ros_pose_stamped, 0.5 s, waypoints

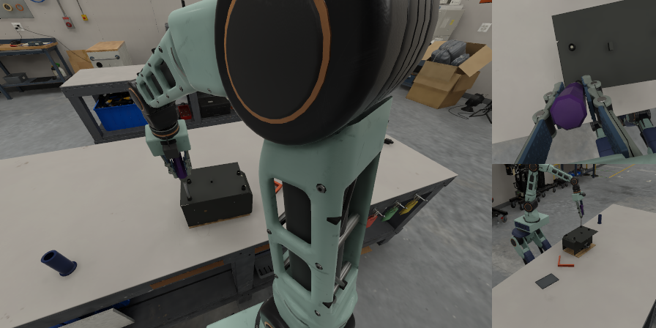R 483 164 291, 26 0 -97, 0 -100 0, 28. Base. Camera 0 107 691, 72 -25 -65, -32 -95 0
pose: {position: {x: 0.4831, y: 0.1639, z: 0.2914}, orientation: {x: 0.991, y: 0.001, z: 0.132, w: 0.000}}
gripper: {position: 0.0276}
base: {forward: 0.0000, left: 0.0000, turn_left: 0.000}

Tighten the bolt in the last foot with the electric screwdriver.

pose: {position: {x: 0.4837, y: 0.1640, z: 0.2857}, orientation: {x: 0.990, y: 0.001, z: 0.138, w: -0.003}}
gripper: {position: 0.0004}
